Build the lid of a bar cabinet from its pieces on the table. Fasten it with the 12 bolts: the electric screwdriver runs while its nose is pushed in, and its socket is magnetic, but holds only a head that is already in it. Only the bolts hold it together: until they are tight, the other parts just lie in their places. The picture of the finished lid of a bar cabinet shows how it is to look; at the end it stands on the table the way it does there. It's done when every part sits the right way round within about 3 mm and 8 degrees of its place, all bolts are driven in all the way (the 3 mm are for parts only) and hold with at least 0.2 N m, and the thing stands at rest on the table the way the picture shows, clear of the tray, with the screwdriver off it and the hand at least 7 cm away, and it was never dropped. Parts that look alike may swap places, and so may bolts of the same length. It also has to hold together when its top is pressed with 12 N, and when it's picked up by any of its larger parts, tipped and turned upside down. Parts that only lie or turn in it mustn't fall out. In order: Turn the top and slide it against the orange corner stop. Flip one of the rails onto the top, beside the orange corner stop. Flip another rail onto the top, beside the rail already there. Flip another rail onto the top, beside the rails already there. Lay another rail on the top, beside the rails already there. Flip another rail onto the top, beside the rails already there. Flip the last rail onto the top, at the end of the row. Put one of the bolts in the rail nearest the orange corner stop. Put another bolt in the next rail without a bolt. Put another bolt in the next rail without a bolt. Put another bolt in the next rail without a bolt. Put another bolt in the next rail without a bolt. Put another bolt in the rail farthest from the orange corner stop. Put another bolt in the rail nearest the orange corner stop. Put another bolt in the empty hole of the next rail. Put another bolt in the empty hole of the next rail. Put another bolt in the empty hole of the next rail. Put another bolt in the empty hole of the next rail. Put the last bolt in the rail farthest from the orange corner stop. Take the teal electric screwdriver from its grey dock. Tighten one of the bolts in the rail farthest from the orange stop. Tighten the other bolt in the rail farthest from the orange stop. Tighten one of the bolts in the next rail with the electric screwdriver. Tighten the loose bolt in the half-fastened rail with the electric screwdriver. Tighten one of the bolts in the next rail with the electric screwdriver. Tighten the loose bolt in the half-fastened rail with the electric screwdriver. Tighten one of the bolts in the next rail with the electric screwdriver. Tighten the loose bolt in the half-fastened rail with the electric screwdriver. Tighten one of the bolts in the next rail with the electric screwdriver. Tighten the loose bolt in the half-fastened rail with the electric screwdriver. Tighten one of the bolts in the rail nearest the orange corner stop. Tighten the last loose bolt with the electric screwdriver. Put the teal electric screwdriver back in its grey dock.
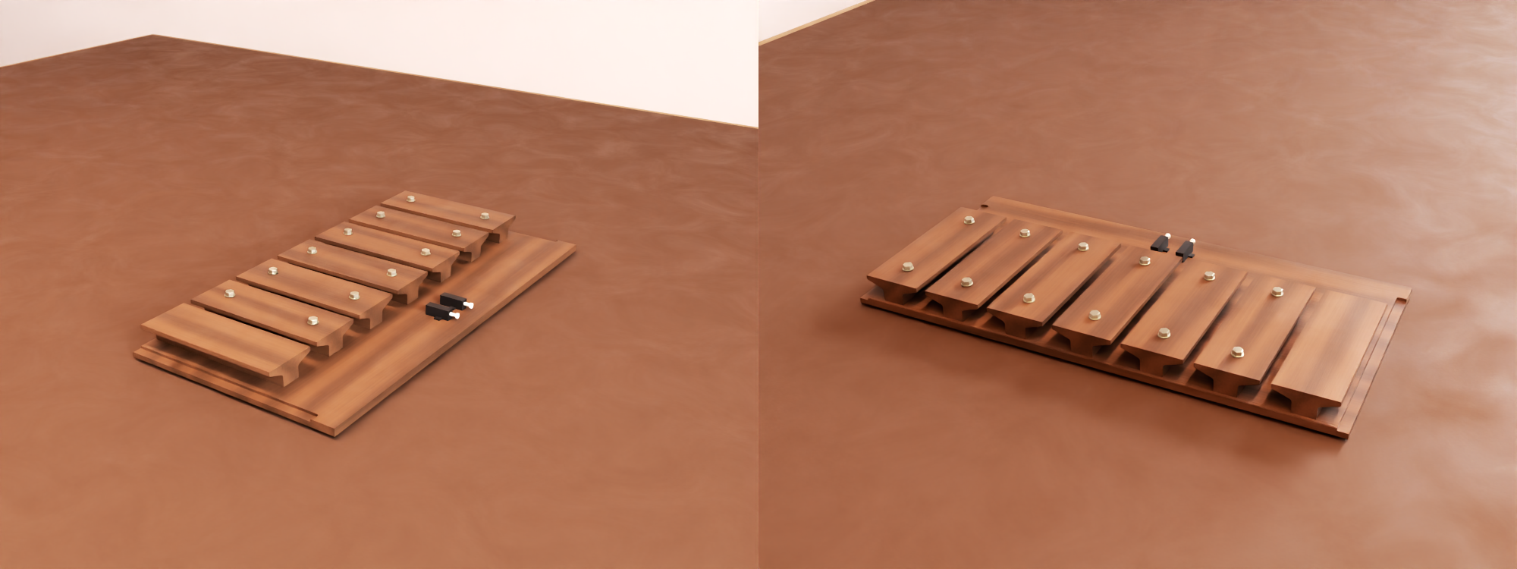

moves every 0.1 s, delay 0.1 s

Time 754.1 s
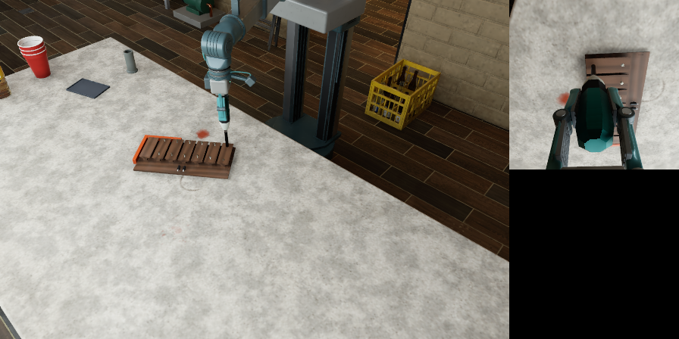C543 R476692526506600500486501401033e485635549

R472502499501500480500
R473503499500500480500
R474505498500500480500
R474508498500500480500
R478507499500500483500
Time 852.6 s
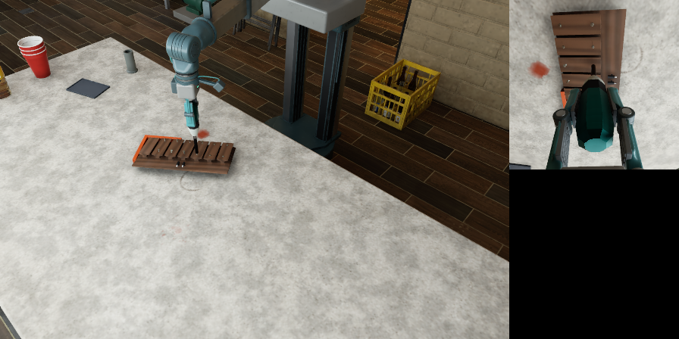C543 R454687513501600500486500401033e465631535

hold
hold
hold
hold
hold
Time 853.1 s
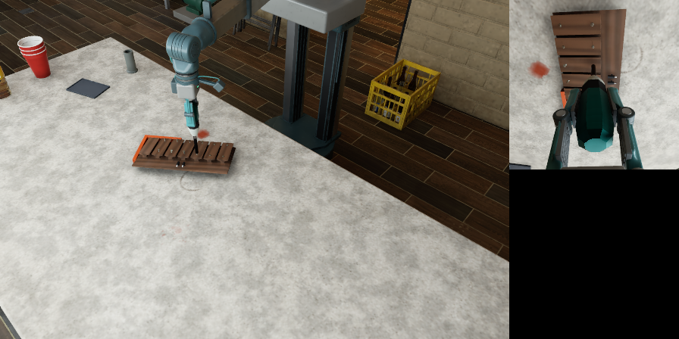C543 R454687513501600500486500401033e465631535

hold
hold
hold
hold
hold
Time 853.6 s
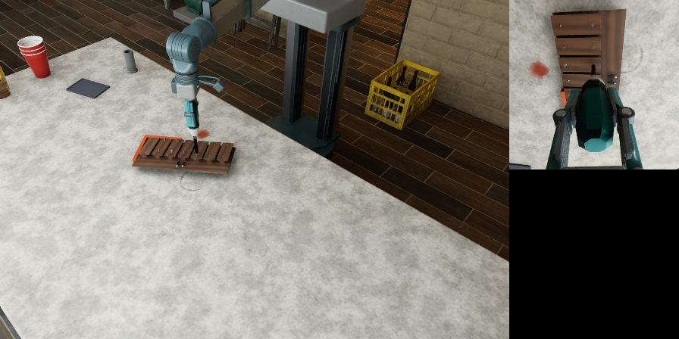C543 R454687513501600500486500401033e465631535

hold
hold
hold
hold
hold
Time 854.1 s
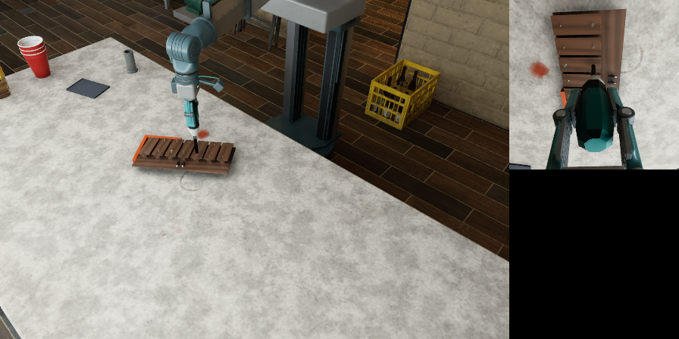C543 R454687513501600500486500401033e465631535

hold
hold
hold
hold
hold
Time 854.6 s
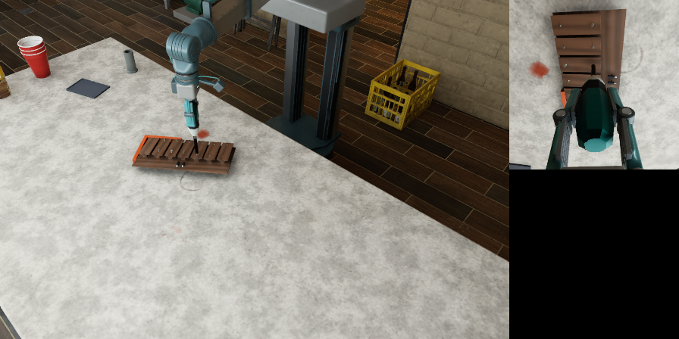C543 R454687513501600500486500401033e465631535

hold
hold
hold
hold
hold
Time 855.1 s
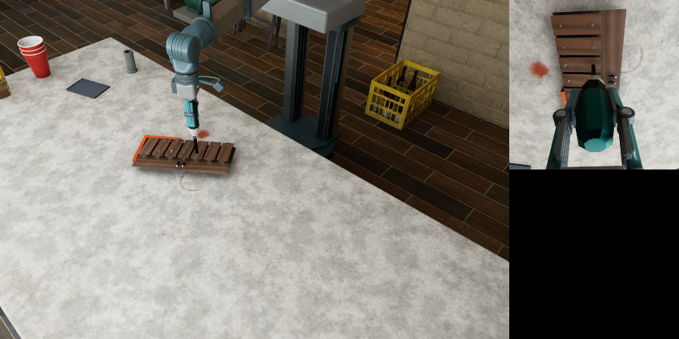C543 R454687513501600500486500401033e465631535

hold
hold
hold
hold
hold
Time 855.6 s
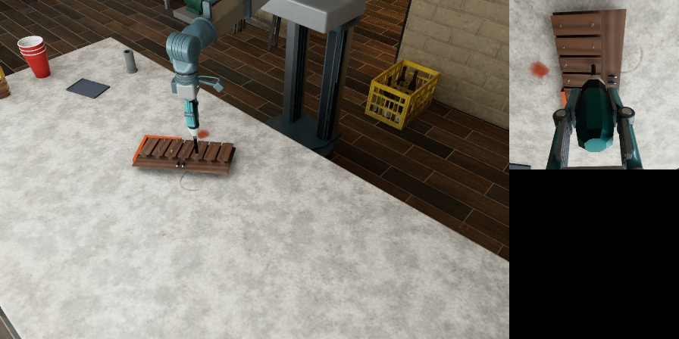C543 R454687513501600500486500401033e465631535

hold
hold
hold
hold
hold
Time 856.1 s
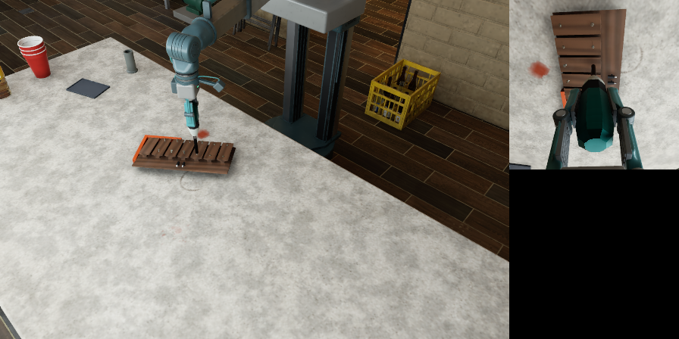C543 R454687513501600500486500401033e465631535

hold
hold
hold
hold
hold
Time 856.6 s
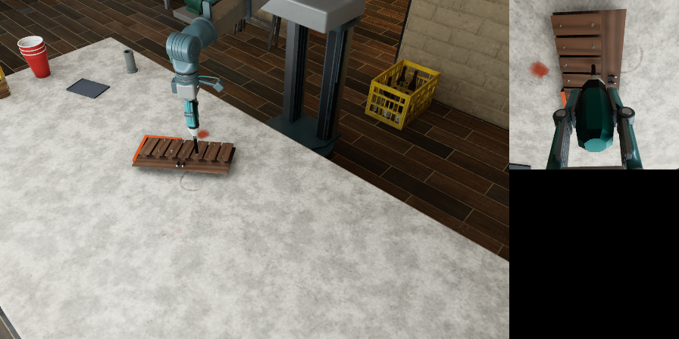C543 R454687513501600500486500401033e465631535

hold
hold
hold
hold
hold
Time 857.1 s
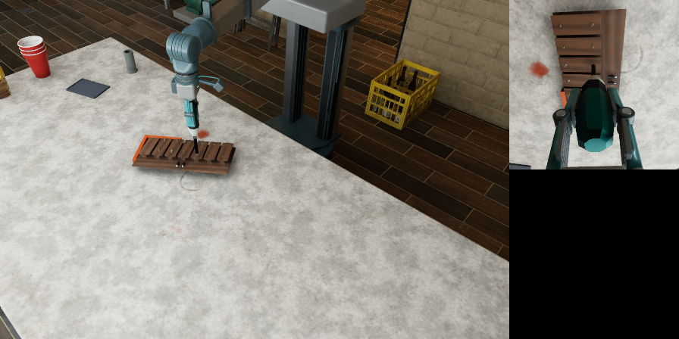C543 R454687513501600500486500401033e465631535

hold
hold
hold
hold
hold
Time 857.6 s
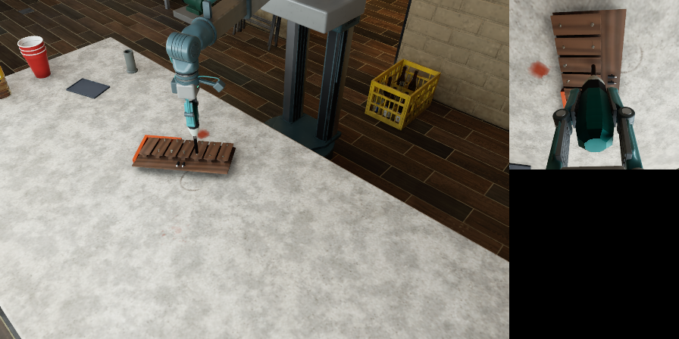C543 R454687513501600500486500401033e465631535

hold
hold
hold
hold
hold
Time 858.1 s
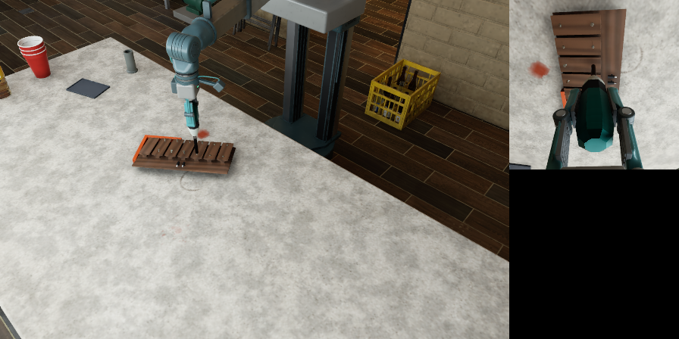C543 R454687513501600500486500401033e465631535

hold
hold
hold
hold
hold
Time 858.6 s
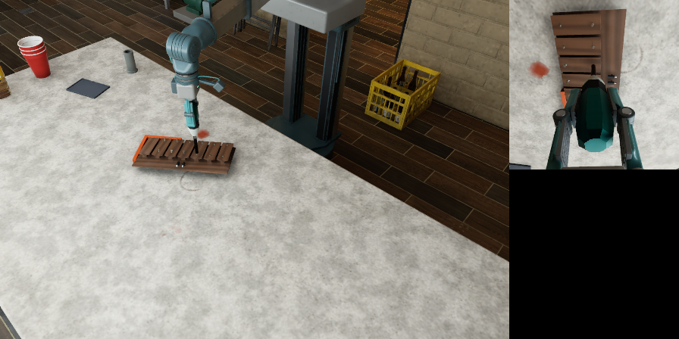C543 R454687513501600500486500401033e465631535

hold
hold
hold
hold
hold
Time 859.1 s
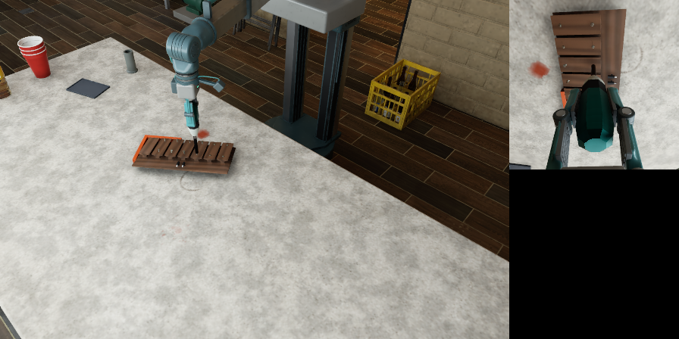C543 R454687513501600500486500401033e465631535

hold
hold
hold
hold
hold
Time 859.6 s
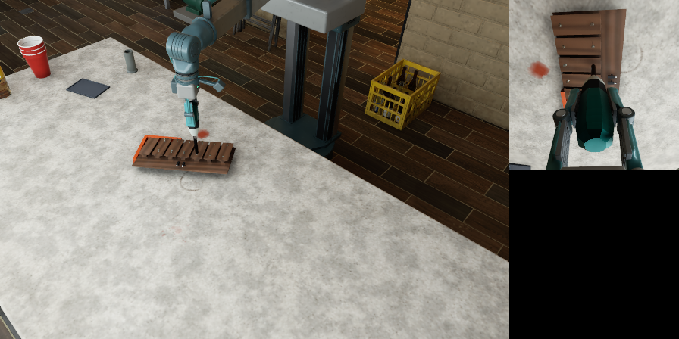C543 R454687513501600500486500401033e465631535

hold
hold
hold
hold
hold
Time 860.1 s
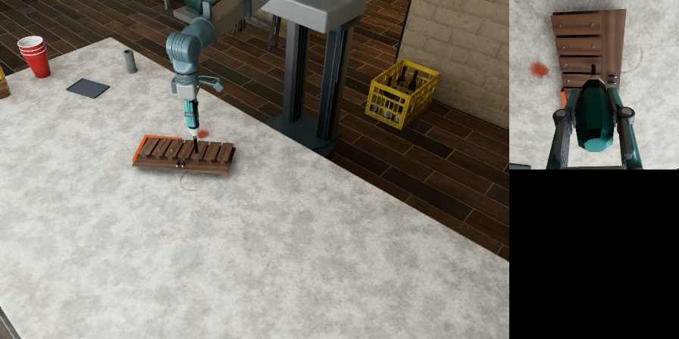C543 R454687513501600500486500401033e465631535

hold
hold
hold
hold
hold
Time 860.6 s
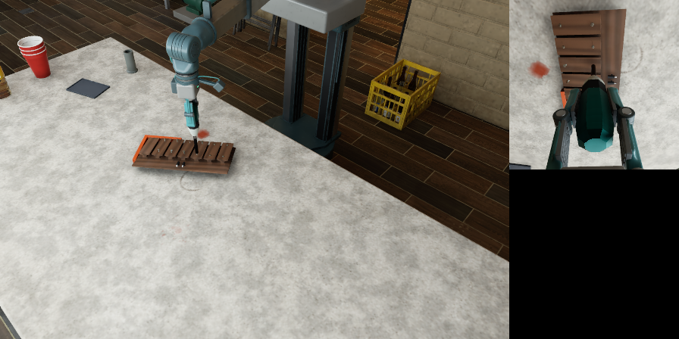C543 R454687513501600500486500401033e465631535

hold
hold
hold
hold
hold
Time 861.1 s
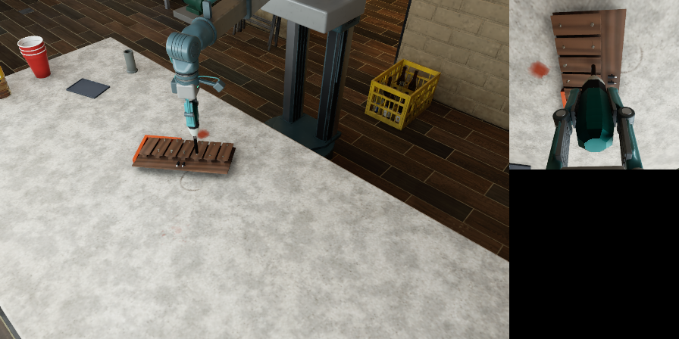C543 R454687513501600500486500401033e465631535

hold
hold
hold
hold
hold
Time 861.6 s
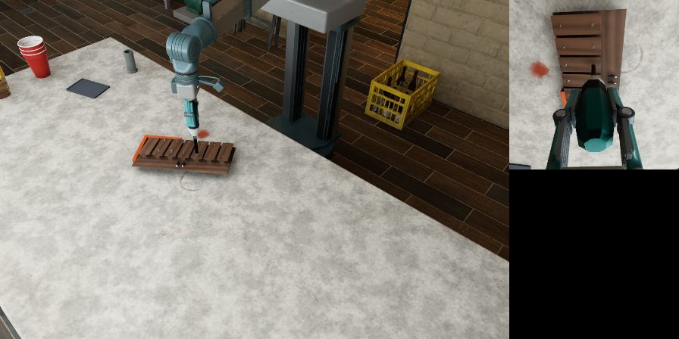C543 R454687513501600500486500401033e465631535

hold
hold
hold
hold
hold
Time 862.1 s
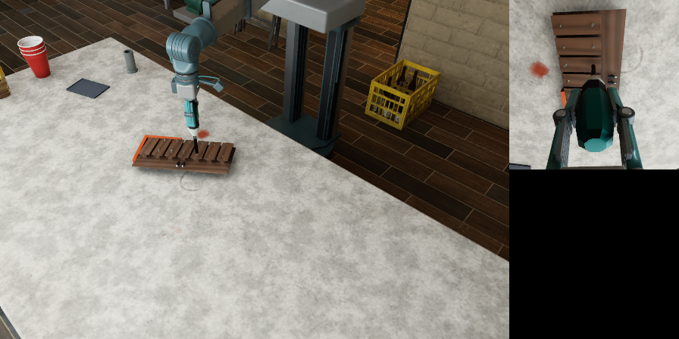C543 R454687513501600500486500401033e465631535

hold
hold
hold
hold
hold
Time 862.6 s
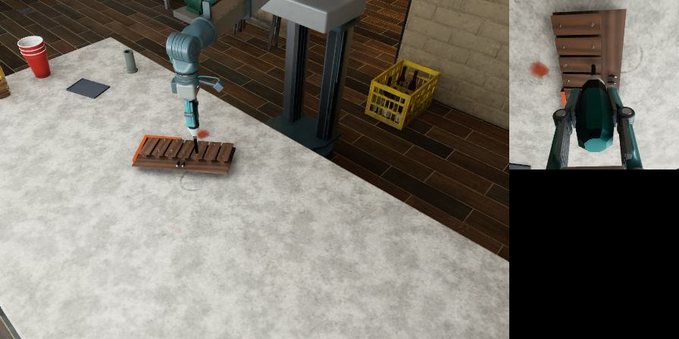C543 R454687513501600500486500401033e465631535

hold
hold
hold
hold
hold
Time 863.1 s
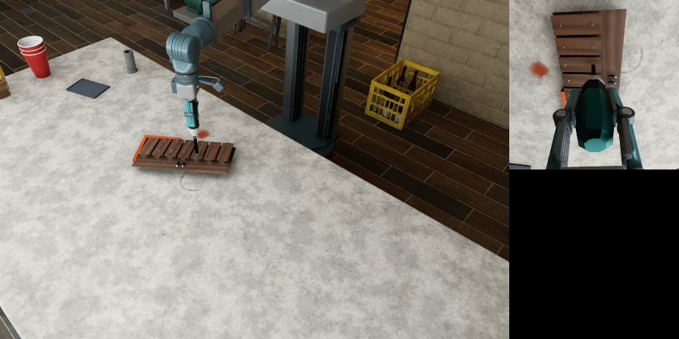C543 R454687513501600500486500401033e465631535

hold
hold
hold
hold
hold
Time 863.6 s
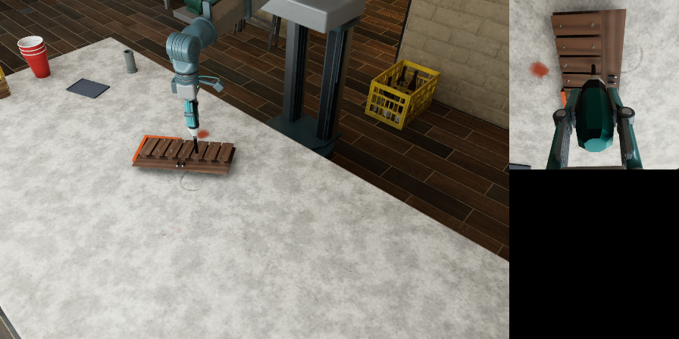C543 R454687513501600500486500401033e465631535

hold
hold
hold
hold
hold
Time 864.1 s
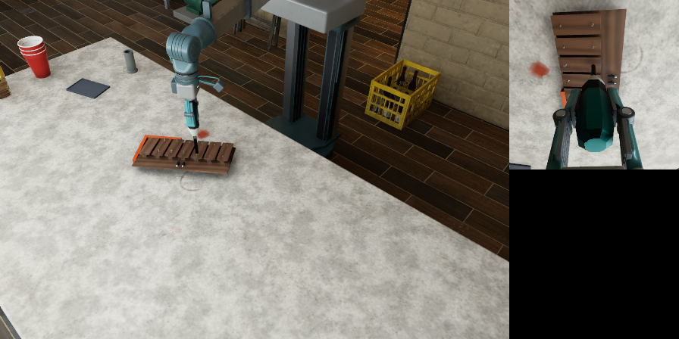C543 R454687513501600500486500401033e465631535

hold
hold
hold
hold
hold
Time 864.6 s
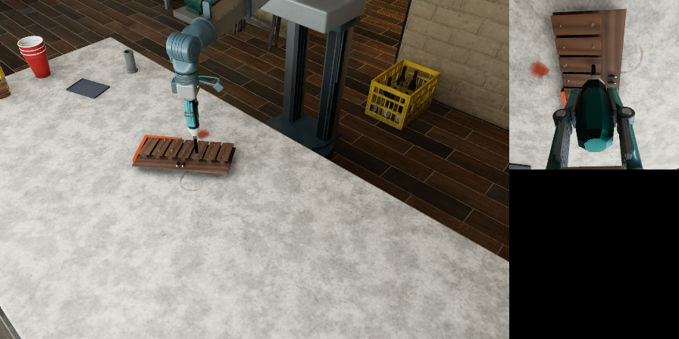C543 R454687513501600500486500401033e465631535

hold
hold
hold
hold
hold
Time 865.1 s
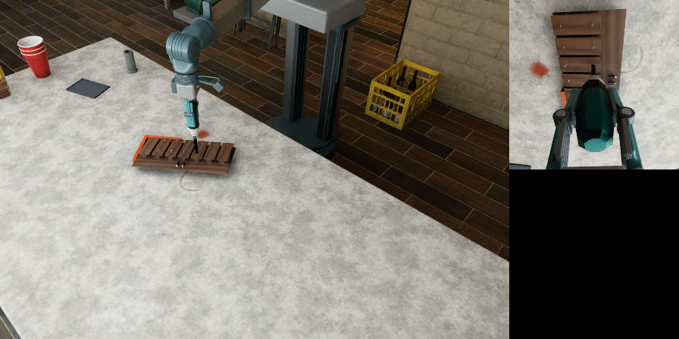C543 R454687513501600500486500401033e465631535

hold
hold
hold
hold
hold
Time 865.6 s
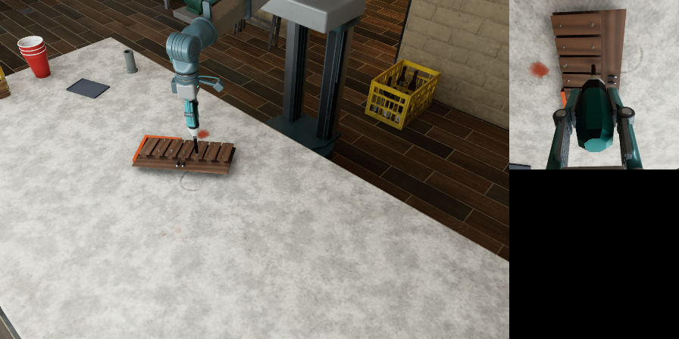C543 R454687513501600500486500401033e465631535

hold
hold
hold
hold
hold
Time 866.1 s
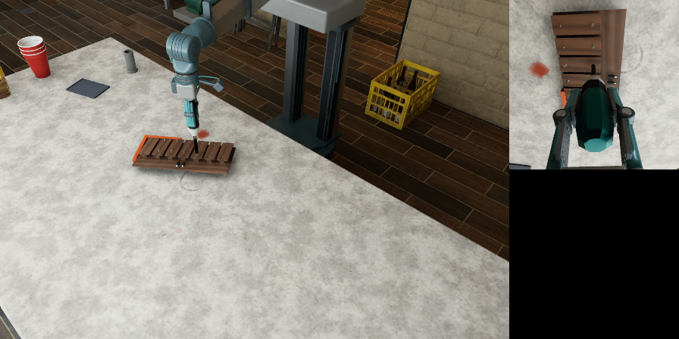C543 R454687513501600500486500401033e465631535

hold
hold
hold
hold
hold
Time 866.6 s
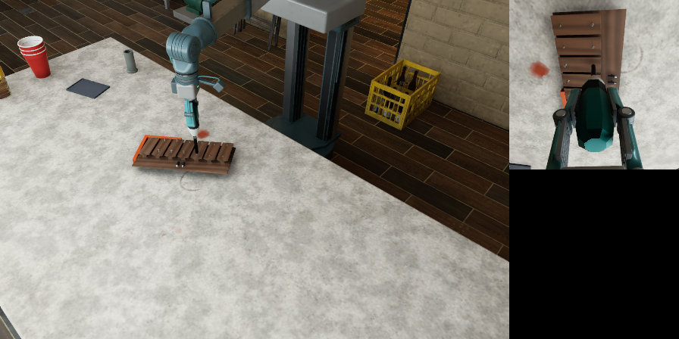C543 R454687513501600500486500401033e465631535

hold
hold
hold
hold
hold
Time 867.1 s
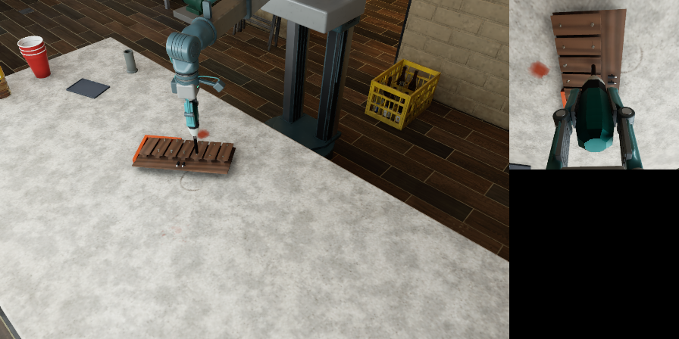C543 R454687513501600500486500401033e465631535

hold
hold
hold
hold
hold
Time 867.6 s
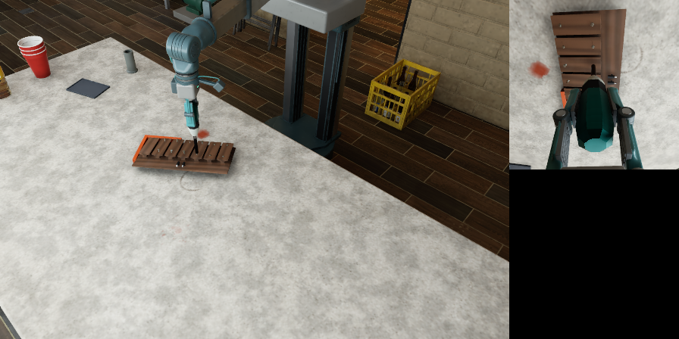C543 R454687513501600500486500401033e465631535

hold
hold
hold
hold
hold
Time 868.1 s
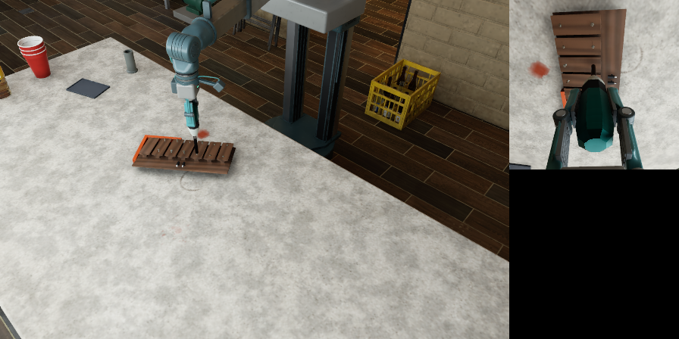C543 R454687513501600500486500401033e465631535

hold
hold
hold
hold
hold
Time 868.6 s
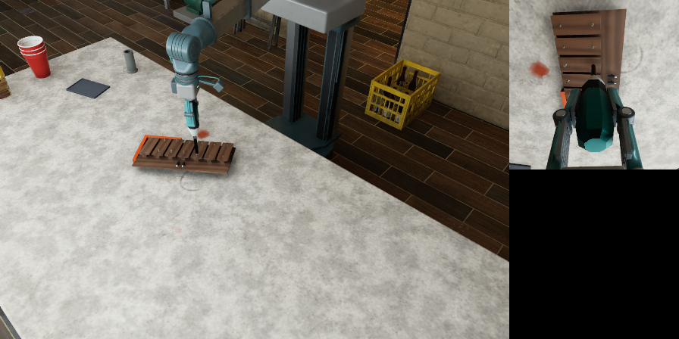C543 R454687513501600500486500401033e465631535

hold
hold
hold
hold
hold
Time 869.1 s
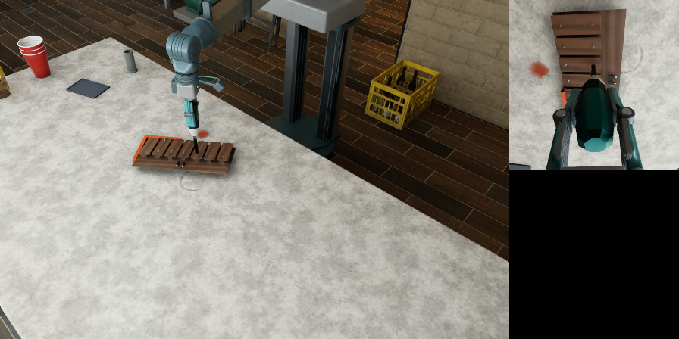C543 R454687513501600500486500401033e465631535

hold
hold
hold
hold
hold
